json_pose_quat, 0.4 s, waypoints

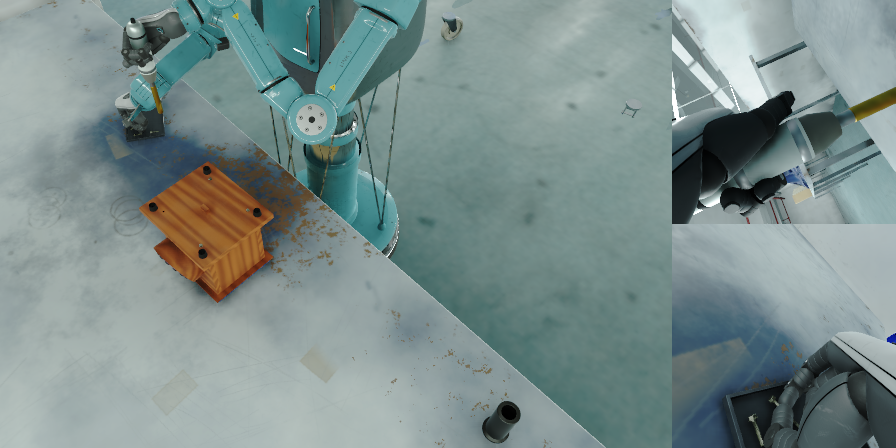R 452 -261 -3, 1 -5 -100, 14 -99 5, 0, tips 18 41 104, 19 54 106, 7 45 63. L 516 21 378, 84 42 -36, -46 88 -5, 0, tips 66 -95 79, 21 -30 74, 5 -30 61. Base. Camera 798 879 1042, -40 -43 -80, -74 67 1
{"right": {"position": [0.452, -0.261, -0.003], "rotation": [0.023, 0.997, 0.069, 0.003], "gripper": 0.000, "thumb": [0.018, 0.041, 0.104], "index": [0.019, 0.054, 0.106], "middle": [0.007, 0.045, 0.063]}, "left": {"position": [0.516, 0.021, 0.378], "rotation": [0.555, -0.211, 0.797, 0.115], "gripper": 0.000, "thumb": [0.066, -0.095, 0.079], "index": [0.021, -0.030, 0.074], "middle": [0.005, -0.030, 0.061]}, "base": [0.000, 0.000, 0.000]}

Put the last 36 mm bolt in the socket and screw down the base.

{"right": {"position": [0.450, -0.261, -0.001], "rotation": [0.021, 0.997, 0.069, 0.001], "thumb": [0.018, 0.042, 0.104], "index": [0.019, 0.051, 0.105], "middle": [0.007, 0.044, 0.066]}, "left": {"position": [0.500, -0.024, 0.384], "rotation": [0.550, -0.225, 0.795, 0.124], "thumb": [0.065, -0.096, 0.079], "index": [0.021, -0.030, 0.066], "middle": [0.005, -0.035, 0.057]}}
